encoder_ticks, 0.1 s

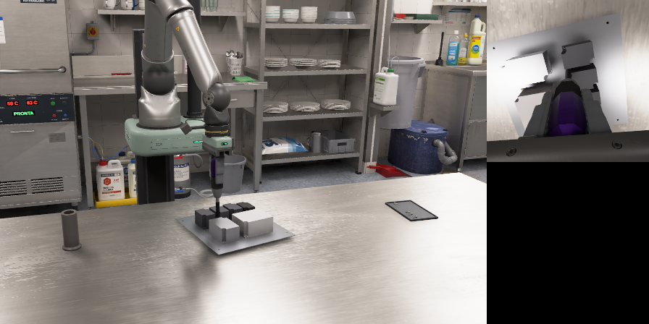R joints 10 35 24 119 -33 29 -55, 486 79 152, 6 -1 -100, -99 -9 -6, 30. Torso joints 584. Base. Camera 1755 -285 595, -90 31 -29, 32 95 2
2159,2446,2326,3404,1676,2377,1417,30,584,0,0,2048

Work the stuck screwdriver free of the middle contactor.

2145,2437,2311,3422,1659,2342,1439,0,584,0,0,2048
